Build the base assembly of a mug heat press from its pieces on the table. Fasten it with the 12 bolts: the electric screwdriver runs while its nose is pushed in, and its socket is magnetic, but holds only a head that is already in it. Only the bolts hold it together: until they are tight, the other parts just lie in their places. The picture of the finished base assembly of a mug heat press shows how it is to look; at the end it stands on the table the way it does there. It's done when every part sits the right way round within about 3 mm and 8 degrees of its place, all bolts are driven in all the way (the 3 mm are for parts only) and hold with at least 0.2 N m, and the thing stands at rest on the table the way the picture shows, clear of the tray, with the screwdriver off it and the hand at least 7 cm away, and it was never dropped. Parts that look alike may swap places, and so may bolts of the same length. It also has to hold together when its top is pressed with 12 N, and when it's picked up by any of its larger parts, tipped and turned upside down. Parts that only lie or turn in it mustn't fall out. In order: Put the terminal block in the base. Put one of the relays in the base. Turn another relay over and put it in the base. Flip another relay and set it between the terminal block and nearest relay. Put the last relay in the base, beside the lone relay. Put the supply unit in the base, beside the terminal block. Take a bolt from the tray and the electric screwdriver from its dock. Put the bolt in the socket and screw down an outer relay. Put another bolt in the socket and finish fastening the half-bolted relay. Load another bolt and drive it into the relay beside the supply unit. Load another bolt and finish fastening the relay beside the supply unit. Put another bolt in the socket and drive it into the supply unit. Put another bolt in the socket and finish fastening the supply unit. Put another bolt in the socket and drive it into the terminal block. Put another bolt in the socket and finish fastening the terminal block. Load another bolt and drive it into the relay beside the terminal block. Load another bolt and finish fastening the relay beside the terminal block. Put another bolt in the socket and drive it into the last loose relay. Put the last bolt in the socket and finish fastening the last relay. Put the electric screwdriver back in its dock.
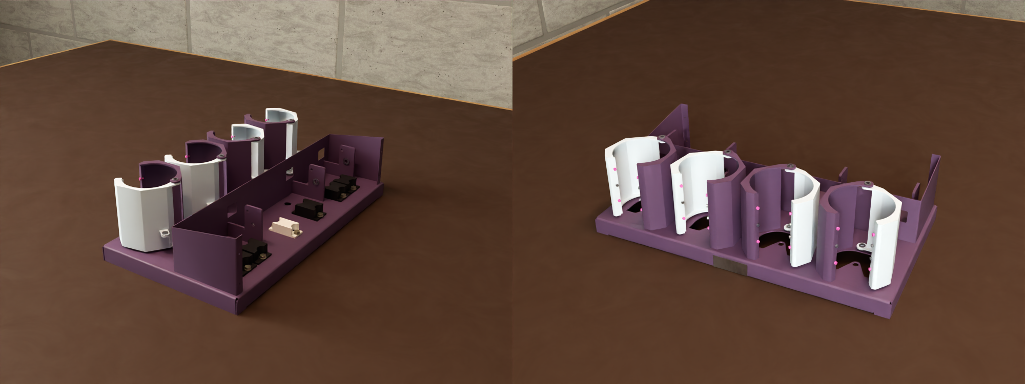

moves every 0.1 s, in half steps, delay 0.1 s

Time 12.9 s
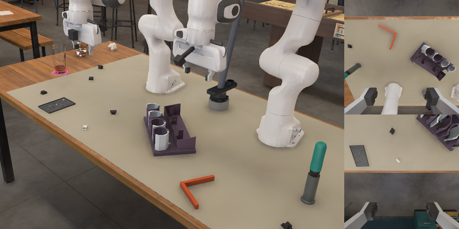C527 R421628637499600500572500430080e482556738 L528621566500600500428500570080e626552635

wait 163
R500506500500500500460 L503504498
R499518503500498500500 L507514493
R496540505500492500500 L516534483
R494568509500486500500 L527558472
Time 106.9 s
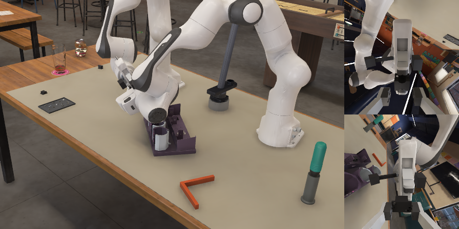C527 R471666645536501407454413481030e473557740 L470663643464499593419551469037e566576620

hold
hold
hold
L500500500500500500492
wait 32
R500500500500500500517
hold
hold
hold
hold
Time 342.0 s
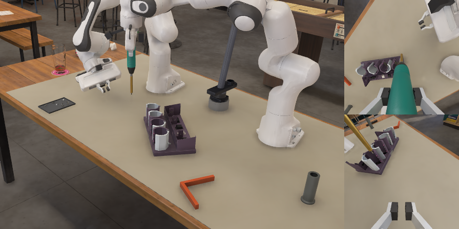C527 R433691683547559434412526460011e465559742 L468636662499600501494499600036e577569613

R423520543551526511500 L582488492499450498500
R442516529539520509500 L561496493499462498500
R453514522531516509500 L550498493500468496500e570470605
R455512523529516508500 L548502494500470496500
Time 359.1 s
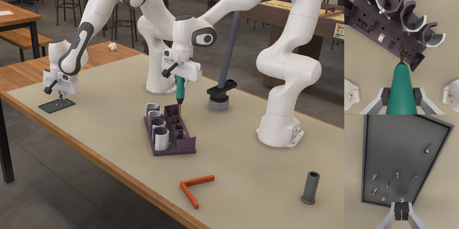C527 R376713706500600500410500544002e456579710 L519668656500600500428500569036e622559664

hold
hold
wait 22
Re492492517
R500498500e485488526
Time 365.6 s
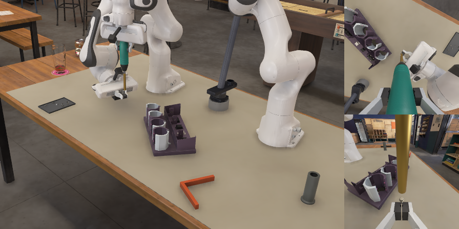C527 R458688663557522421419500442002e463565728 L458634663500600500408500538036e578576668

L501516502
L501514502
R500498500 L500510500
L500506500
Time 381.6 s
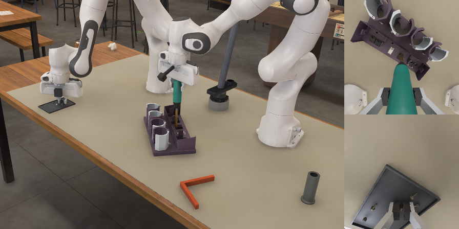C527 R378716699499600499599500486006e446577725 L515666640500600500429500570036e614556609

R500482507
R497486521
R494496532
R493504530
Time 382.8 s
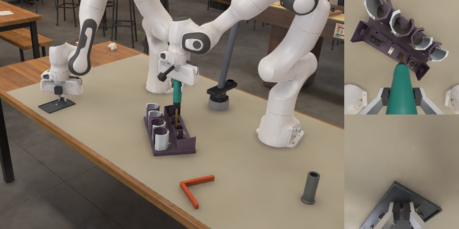C527 R377716706499600499599501486006e445576728 L515666640500600500429500570036e614556609

hold
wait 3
R500496500
R500490500
R499486494
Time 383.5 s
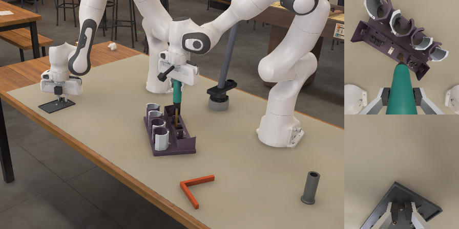C527 R377716706500600499599500486011e445576728 L515666640500600500429500570036e614556609

R497486480
R497490472
R498494473
R497498483
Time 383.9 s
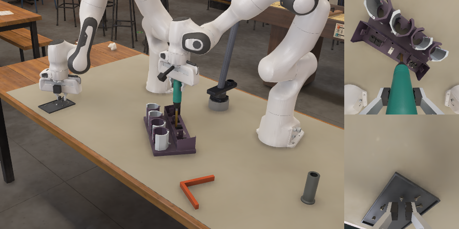C527 R376713702499600499599501486011e446575727 L515666640500600500429500570036e614556609

hold
R501500497
hold
hold
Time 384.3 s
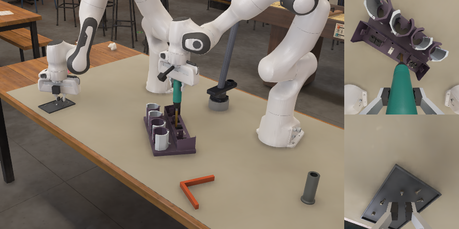C527 R376713700500600500599500486011e446576726 L515666640500600500429500570036e614556609

hold
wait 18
R500498500500498500500
R500490500500488500500 L500502500
R497482499500474500503 L500508500
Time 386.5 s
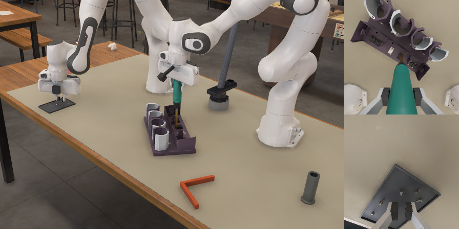C527 R376713700499600499599500488011e447575726 L515666640500600500429500570036e614556609

R495476496500456500500e509488511 L500510500
R492474495500440500500 L500508500
R490474492500428500495 L500508500
R488476491500424500500
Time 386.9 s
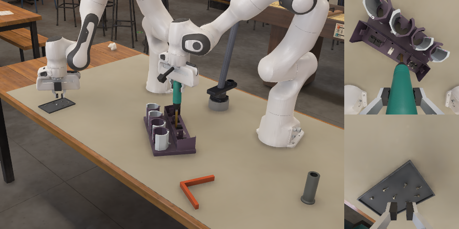C527 R375708699499600500597501524014e448573729 L515667640500600500429500570036e613556610

R486476485500428500500
R484476486500438500500 L502506499
R488480488500456500500
R491486494500474500500
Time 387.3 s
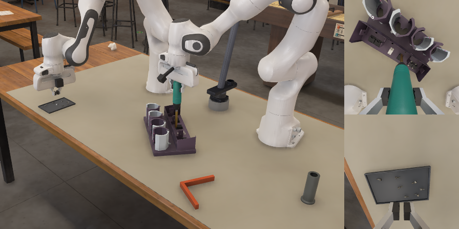C527 R372702696499600500571500570006e448571733 L515667640500600500429500570036e613556610

R495494496500488500500 L500508500
hold
R500500500
hold
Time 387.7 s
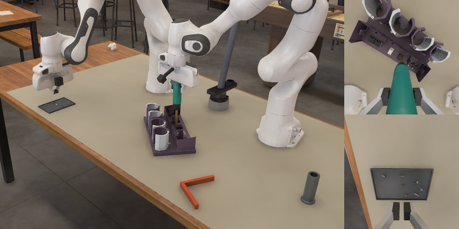C527 R371702695499600500567500574006e447571734 L515668640501600500429500570036e612556611

hold
L502506499
hold
hold
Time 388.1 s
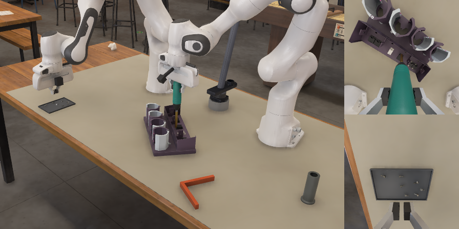C527 R371702696499600500567500574006e447571734 L515668640500600500429500570036e612556610

hold
L500508500
hold
hold
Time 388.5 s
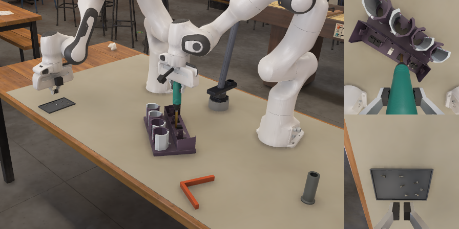C527 R371702696499600500567500574006e447571734 L515668640501600500429500570036e612556611

hold
hold
hold
L502506499
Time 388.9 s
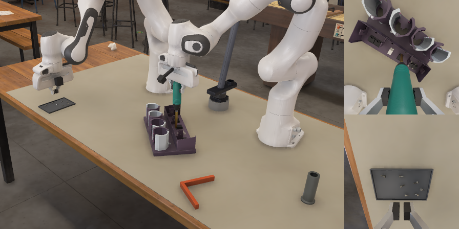C527 R371702696499600500567500574006e447571734 L515668640501600500429500570036e612556611

hold
hold
hold
hold
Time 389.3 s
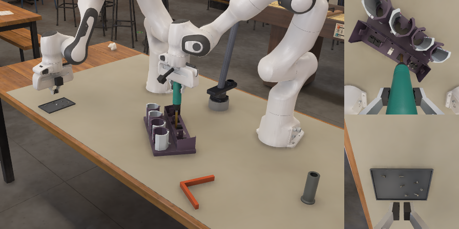C527 R371702696499600500567500574006e447571734 L515668640501600500429500570036e612556611

hold
hold
hold
hold
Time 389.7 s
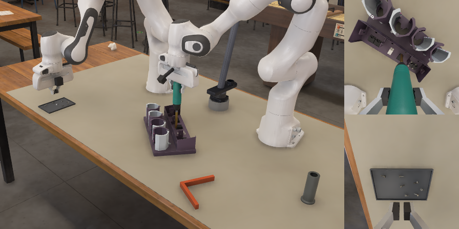C527 R371702696499600500567500574006e447571734 L515668640501600500429500570036e612556611

hold
hold
hold
hold
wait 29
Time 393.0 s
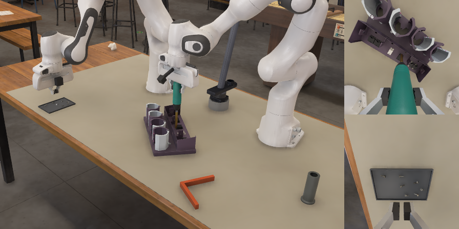C527 R371702696499600500567500574006e447571734 L515668640501600500429500570036e612556611

hold
hold
hold
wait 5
R500500500500502500503
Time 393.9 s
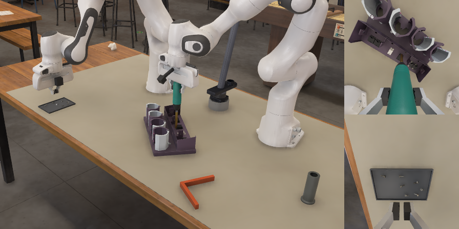C527 R371702696499600500567500574006e447571734 L515668640501600500429500570036e612556611

R503506501500510500500 L502498499
R504512502500522500500 L502488499499498503500
R508518505500542500500 L502478499
R510520508500560500500 L500464500500496500500
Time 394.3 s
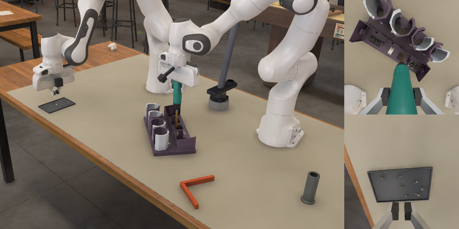C527 R372703696499600500576501565009e447572733 L515667640500600500428500570036e613556610

R512522509500572500500 L495438503502494499500e525504480
R510520508500578500500 L488418507500492500500
R510520505500578500500 L473406514500490500500
R510522505500572500500 L456408520500486500500
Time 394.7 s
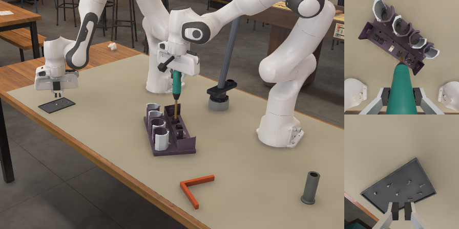C527 R374708698500600500599500516009e448573730 L514653641499600500425499566036e618557605

R509520506500552500500 L440416525500484500500
R506516506500532500500 L427426531500482500500
R503508501500516500500 L415446534500482500500
L405466537500482500500
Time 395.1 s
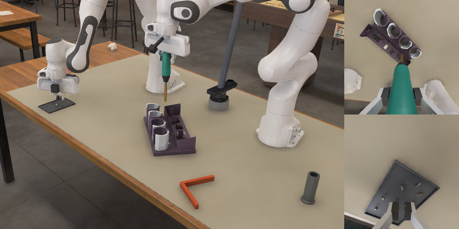C527 R376711699500600499598500481009e447575727 L500637646500600500417500556036e614555611

L399480539500482500500
L398484540499482503500e430526675
L399488541498484504500
L401494538499486503500e418558607
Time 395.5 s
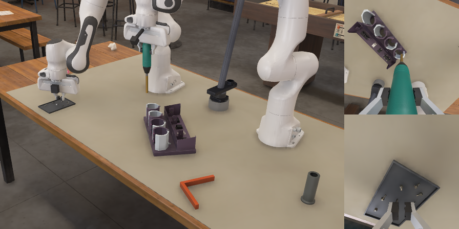C527 R376711699500600499598500480009e447575726 L480632654500600500411500545036e599557643

L405496537499490503500
L415498529500492500500
L440506521
L466516509501496502500
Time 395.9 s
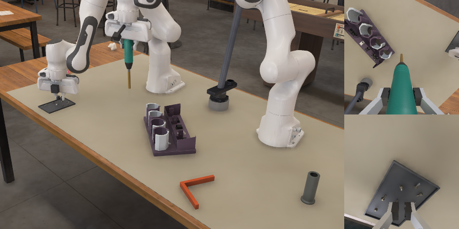C527 R376711699500600499598500481009e447575726 L460632663501600500408501539036e579572663

L487512501
L496504498
hold
hold
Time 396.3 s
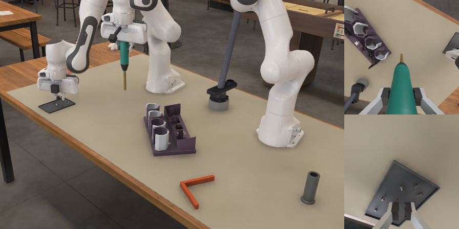C527 R376711699500600499598500481009e447575726 L458634663500600500407500538036e578573663

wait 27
R500504504500498500500
R504512510500492500500
R505518511500490500500
R503518508
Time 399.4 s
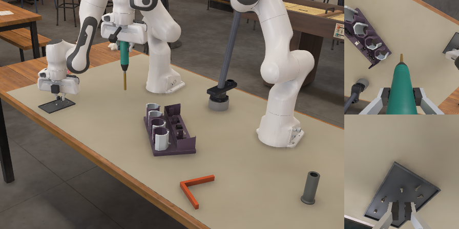C527 R376712700500600499599500483009e447575726 L458634663500600500407500538036e578573663

R499512503
R497508499
R499504498
R500504500
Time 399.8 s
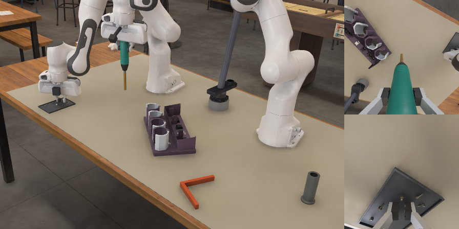C527 R376715701499600499599500486009e445577726 L458634663500600500407500538036e578573663

R500504500
R501506502
hold
R500502500
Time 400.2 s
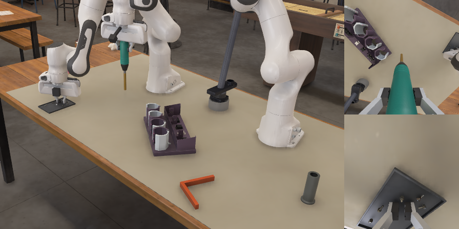C527 R376716701500600499599500486009e444577726 L458634663500600500407500538036e578573663

hold
R500500500500500500491
hold
hold
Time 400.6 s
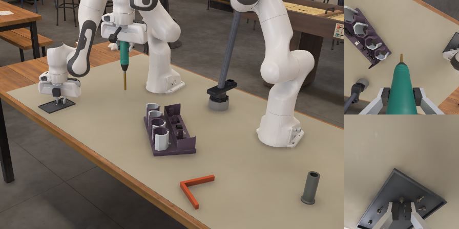C527 R376717701500600499599500486002e444578726 L458634663500600500407500538036e578573663

hold
hold
hold
R500496500
R500490500
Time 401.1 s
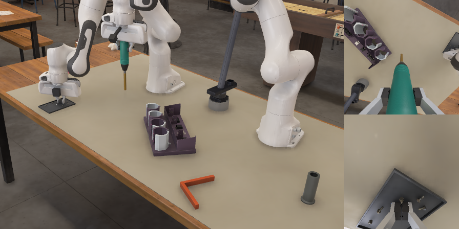C527 R376717701500600499599500486002e444578726 L458634663500600500407500538036e578573663

R500486500e513492494
R500484500
R499486498
hold
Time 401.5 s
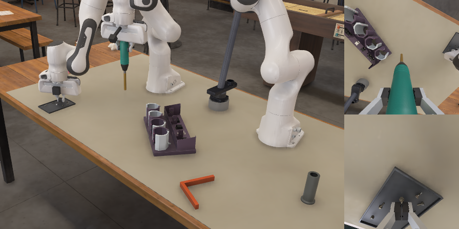C527 R376714701500600499599500486002e446576726 L458634663500600500407500538036e578573663

R500500500
hold
hold
hold
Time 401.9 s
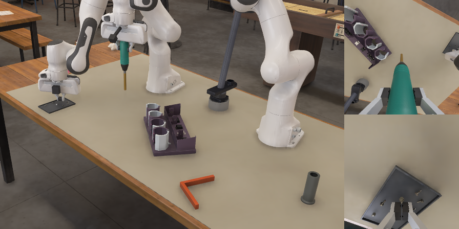C527 R376713701500600499599500486002e447576726 L458634663500600500407500538036e578573663

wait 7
R502492499500502500500
R502480499498506497500
R518466491491520494500
R545458482484536486500
R566454473480548479500
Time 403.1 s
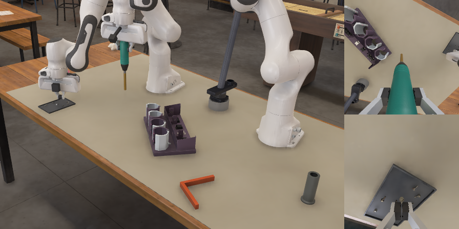C527 R377710700502600497598498479002e449573728 L458634663500600500407500538036e578573663

R573458474478558471500
R573464474478562464500
R570472476480562460500
R567478475483562457500
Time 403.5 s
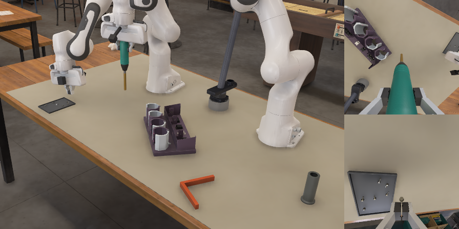C527 R394700694517595475575471440002e458564736 L458634663500600500407500538036e578573663

R565482476485560453500
R562484475487558449500
R560488475489554448500
R560488475491552444500
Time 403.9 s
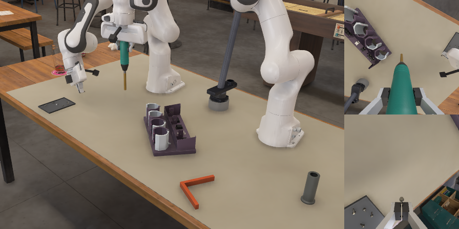C527 R406697690530585457534449421002e460562738 L458634663500600500407500538036e578573663

R560486475494550440500
R562484475494546438500
R563484477496542437500
R563482477499540434500
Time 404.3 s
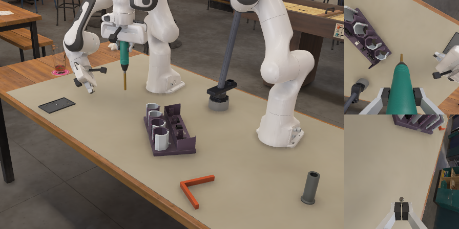C527 R421694683544565438474443422002e460562739 L458634663500600500407500538036e578573663

R567482475502536431500
R572482472502530428500
R580482469501526426500
R585480466503522432500
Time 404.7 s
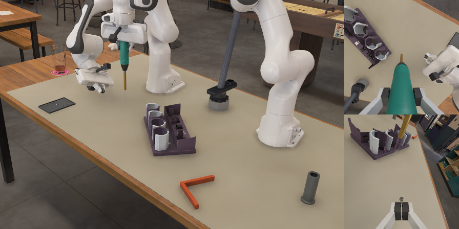C527 R435690678553541426432470434002e459563739 L458634663500600500407500538036e578573663

R588480464503516440500
R581488459503510458500
R568502453502504480500
R548508456
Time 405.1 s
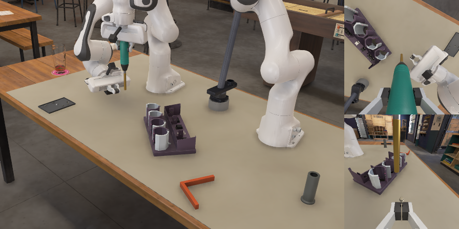C527 R453686669557522421419499442002e459564735 L458634663500600500407500538036e578573663

R531510467
R516506481
hold
hold
